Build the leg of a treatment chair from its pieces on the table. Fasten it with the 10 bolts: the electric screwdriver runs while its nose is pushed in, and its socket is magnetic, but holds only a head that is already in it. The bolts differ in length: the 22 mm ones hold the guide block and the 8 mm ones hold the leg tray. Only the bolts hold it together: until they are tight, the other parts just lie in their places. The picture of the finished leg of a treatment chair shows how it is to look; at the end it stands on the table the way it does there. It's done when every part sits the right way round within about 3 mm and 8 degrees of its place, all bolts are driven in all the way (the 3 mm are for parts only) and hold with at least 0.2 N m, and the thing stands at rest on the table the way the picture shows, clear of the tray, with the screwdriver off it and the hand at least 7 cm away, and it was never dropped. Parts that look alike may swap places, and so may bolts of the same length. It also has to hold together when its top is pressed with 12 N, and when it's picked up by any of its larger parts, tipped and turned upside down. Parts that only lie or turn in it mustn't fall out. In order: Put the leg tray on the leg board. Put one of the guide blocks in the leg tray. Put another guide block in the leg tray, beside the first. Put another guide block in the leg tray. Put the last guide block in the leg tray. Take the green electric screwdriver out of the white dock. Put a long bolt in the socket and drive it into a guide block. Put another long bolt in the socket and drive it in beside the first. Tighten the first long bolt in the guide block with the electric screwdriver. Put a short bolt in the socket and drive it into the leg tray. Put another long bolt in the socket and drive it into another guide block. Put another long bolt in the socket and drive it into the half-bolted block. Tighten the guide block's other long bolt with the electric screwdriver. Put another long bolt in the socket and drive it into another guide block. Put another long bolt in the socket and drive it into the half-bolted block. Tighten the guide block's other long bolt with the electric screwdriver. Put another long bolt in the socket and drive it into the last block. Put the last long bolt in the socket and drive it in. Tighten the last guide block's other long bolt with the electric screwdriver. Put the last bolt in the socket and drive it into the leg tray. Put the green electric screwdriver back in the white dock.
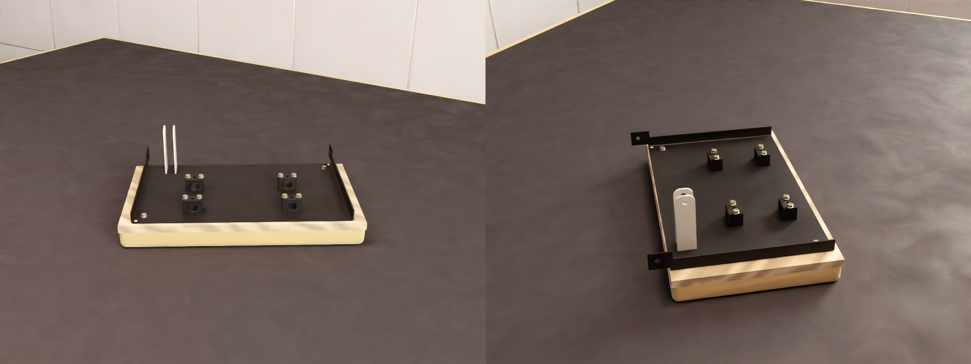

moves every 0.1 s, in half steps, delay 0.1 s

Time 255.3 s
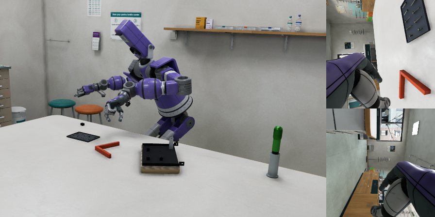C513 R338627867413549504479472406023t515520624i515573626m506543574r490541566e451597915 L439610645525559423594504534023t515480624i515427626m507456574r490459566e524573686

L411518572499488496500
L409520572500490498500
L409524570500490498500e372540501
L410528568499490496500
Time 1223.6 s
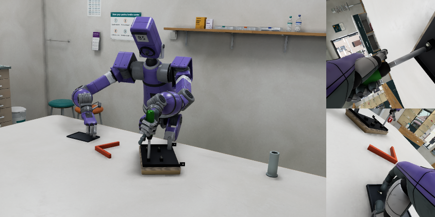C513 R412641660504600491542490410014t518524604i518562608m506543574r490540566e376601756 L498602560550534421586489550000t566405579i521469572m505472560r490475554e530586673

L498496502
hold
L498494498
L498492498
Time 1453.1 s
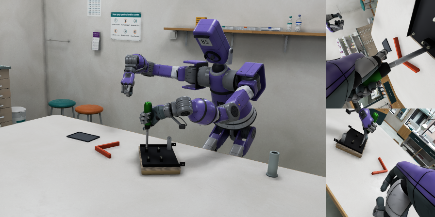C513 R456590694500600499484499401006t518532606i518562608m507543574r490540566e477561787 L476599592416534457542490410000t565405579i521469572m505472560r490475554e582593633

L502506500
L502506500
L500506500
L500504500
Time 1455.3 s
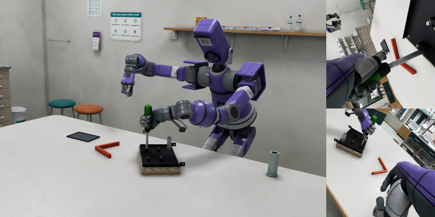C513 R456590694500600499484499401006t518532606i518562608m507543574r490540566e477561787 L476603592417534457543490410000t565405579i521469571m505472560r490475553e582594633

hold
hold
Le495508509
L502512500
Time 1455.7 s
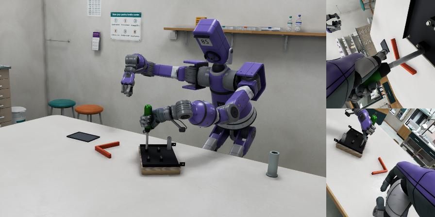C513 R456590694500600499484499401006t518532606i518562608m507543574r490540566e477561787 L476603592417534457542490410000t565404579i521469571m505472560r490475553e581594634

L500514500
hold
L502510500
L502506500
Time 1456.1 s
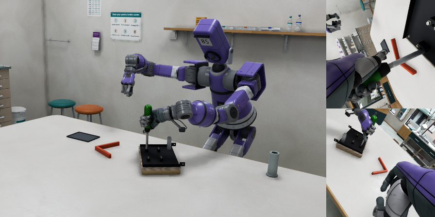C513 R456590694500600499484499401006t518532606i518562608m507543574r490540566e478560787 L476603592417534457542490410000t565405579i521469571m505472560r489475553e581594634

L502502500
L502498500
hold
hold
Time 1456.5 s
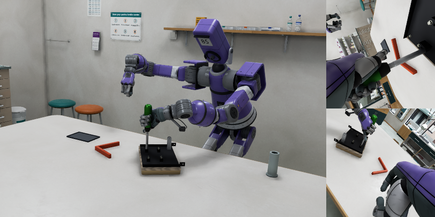C513 R456590694500600499484499401006t518532606i518562608m507543574r490540566e477560787 L476602592417534457542490410000t565405579i521469571m505472560r489475553e581594634

hold
hold
hold
hold
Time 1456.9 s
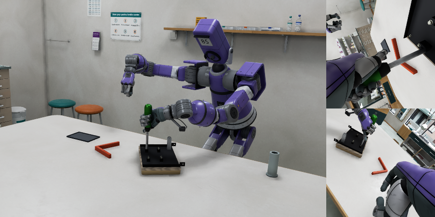C513 R456590694500600499484499401006t518532606i518562608m507543574r490540566e478560787 L476602592416534457542490410000t565405579i521469571m505472560r489475553e581594634

hold
hold
hold
hold
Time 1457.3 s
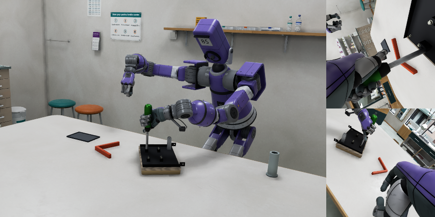C513 R456590694500600499484499401006t518532606i518562608m507543574r490540566e478560787 L476602592416534457542490410000t565405579i521469571m505472560r489475553e581594634

hold
L502504500500498500500
L502502498500490498500
L504500497500486498500
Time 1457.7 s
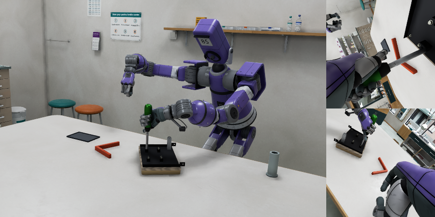C513 R456590694500600499484499401006t518532606i518562608m507543574r490540566e478560787 L476602592418534454545490411000t565405579i521469571m505472560r489475553e581595634

hold
hold
hold
hold
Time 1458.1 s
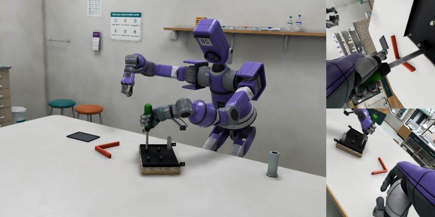C513 R456590694500600499484499401006t518532606i518562608m507543574r490540566e478560787 L476602591420534451548490413000t565405579i521469572m505472560r490475553e582597634

hold
hold
hold
hold
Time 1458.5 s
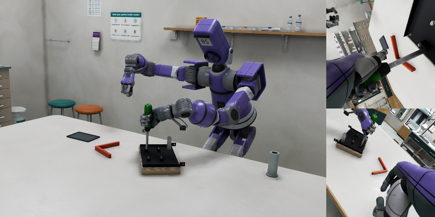C513 R456590694500600499484499401006t518532606i518562608m507543574r490540566e478560787 L476602591420534451548490413000t565405579i521469572m505472560r490475553e582597634

hold
hold
hold
hold
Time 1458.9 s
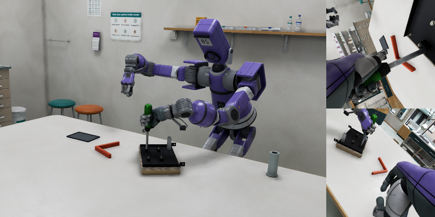C513 R456590694500600499484499401006t518532606i518562608m507543574r490540566e478560787 L476602591420534451548490413000t565405579i521469572m505472560r490475553e582597634

L502502498500494500500
L503500495500486500500
L503500495500488500500
L502500498500494500500
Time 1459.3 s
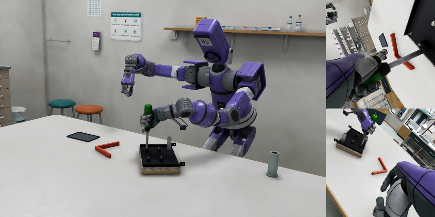C513 R456590694500600499484499401006t518532606i518562608m507543574r490540566e478560787 L477602590423534446554490416000t565405579i521469572m505472560r490475553e584599635

hold
hold
hold
hold
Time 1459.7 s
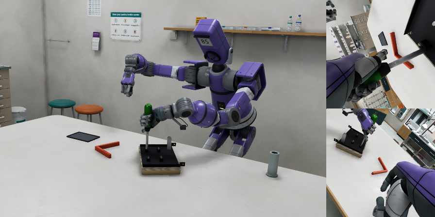C513 R456590694500600499484499401006t518532606i518562608m507543574r490540566e478560787 L477602590423534446554490417000t565405579i521469572m505472560r490475553e584599635

hold
hold
hold
hold
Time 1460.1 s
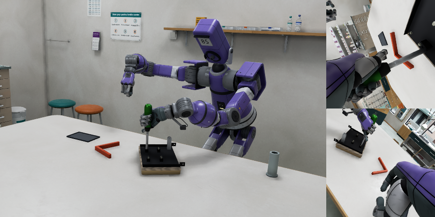C513 R456590694500600499484499401006t518532606i518562608m507543574r490540566e478560787 L477602590423534446554490417000t565405579i521469572m505472560r490475553e584599635

hold
hold
L500502500500496498500
L504502497500490498500
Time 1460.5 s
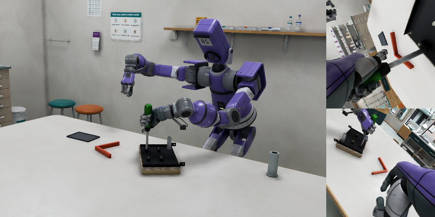C513 R456590694500600499484499401006t518532606i518562608m507543574r490540566e478560787 L477602590424534445555490417000t565405579i521469572m505472560r490475553e584599635

L504502497500488500500
L504502497500492500500
hold
hold
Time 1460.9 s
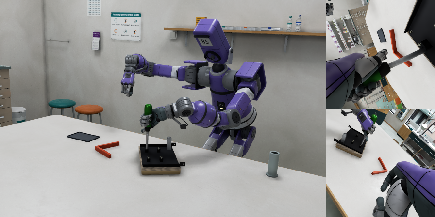C513 R456590694500600499484499401006t518532606i518562608m507543574r490540566e478560787 L477602590427534441560490421000t565405579i521469572m505472560r490475553e585601635

hold
hold
hold
hold
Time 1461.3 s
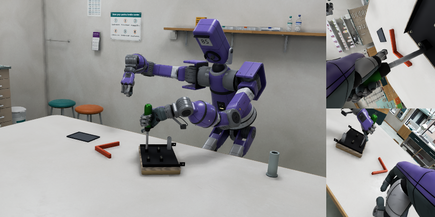C513 R456590694500600499484499401006t518532606i518562608m507543574r490540566e477560787 L477602590427534441560490421000t565405579i521469572m505472560r490475553e585601635

hold
hold
hold
hold
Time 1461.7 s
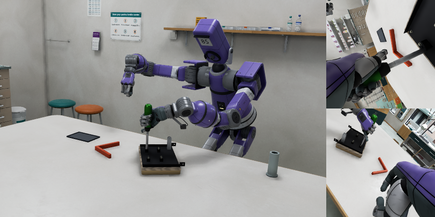C513 R456590694500600499484499401006t518532606i518562608m507543574r490540566e478560787 L477602590427534441560490421000t565405579i521469572m505472560r490475553e585601635

hold
L502502498500496500500
L503500495500488500500e510506498
L504500497500486500500
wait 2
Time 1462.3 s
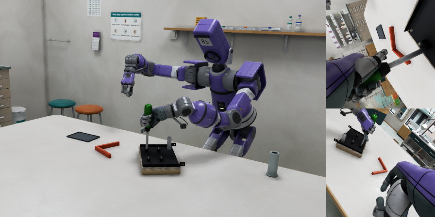C513 R456590694500600499484499401006t518532606i518562608m507543574r490540566e478560787 L478602589431534436565490425000t565405579i521469572m505472560r490475553e586602635

hold
hold
hold
hold
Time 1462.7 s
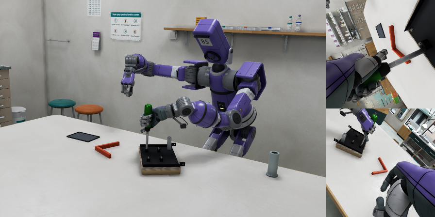C513 R456590694500600499484499401006t518532606i518562608m507543574r490540566e478560787 L478602589431534436566490425000t565405579i521469572m505472560r490475553e586602635

hold
hold
hold
hold
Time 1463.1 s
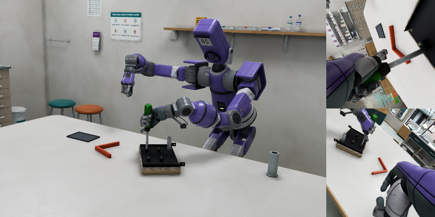C513 R456590694500600499484499401006t518532606i518562608m507543574r490540566e478560787 L478602589431534436565490425000t565405579i521469572m505472560r490475553e586602635

hold
hold
hold
hold
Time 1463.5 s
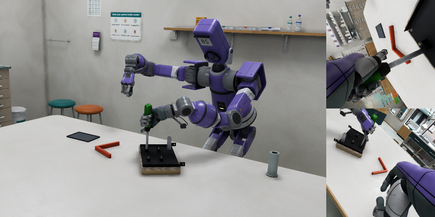C513 R456590694500600499484499401006t518532606i518562608m507543574r490540566e478560787 L478602589431534436565490425000t565405579i521469572m505472560r490475553e586602635

hold
hold
hold
hold
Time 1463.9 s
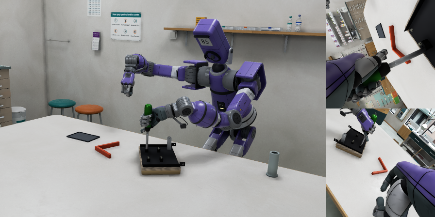C513 R456590694500600499484499401006t518532606i518562608m507543574r490540566e478560787 L478602589431534436565490425000t565405579i521469572m505472560r490475553e586602635

hold
hold
hold
hold
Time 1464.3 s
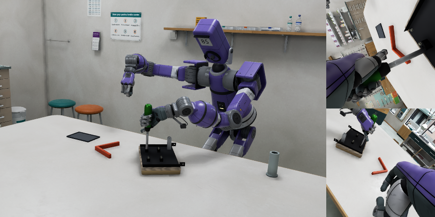C513 R456590694500600499484499401006t518532606i518562608m507543574r490540566e478560787 L478602589431534436565490425000t565405579i521469572m505472560r490475553e586602635

hold
hold
hold
hold
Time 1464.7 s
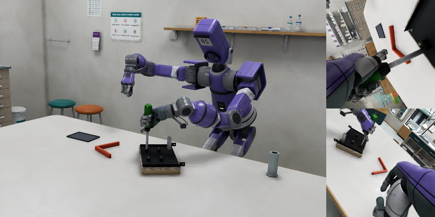C513 R456590694500600499484499401006t518532606i518562608m507543574r490540566e478560787 L478602589431534436565490425000t565405579i521469572m505472560r490475553e586602635

hold
hold
hold
hold
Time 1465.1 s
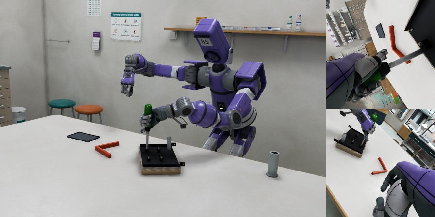C513 R456590694500600499484499401006t518532606i518562608m507543574r490540566e478560787 L478602589431534436565490425000t565405579i521469572m505472560r490475553e586602635

hold
hold
hold
hold
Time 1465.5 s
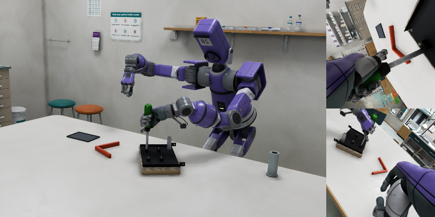C513 R456590694500600499484499401006t518532606i518562608m507543574r490540566e478560787 L478602589431534436565490425000t565405579i521469572m505472560r490475553e586602635

hold
hold
hold
hold
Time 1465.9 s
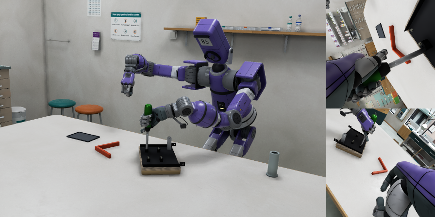C513 R456590694500600499484499401006t518532606i518562608m507543574r490540566e478560787 L478602589431534436565490425000t565405579i521469572m505472560r490475553e586602635

hold
hold
hold
hold
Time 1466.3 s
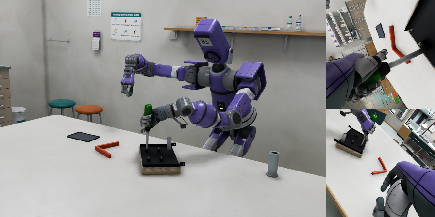C513 R456590694500600499484499401006t518532606i518562608m507543574r490540566e478560787 L478602589431534436565490425000t565405579i521469572m505472560r490475553e586602635

hold
hold
hold
L502500498500498498500
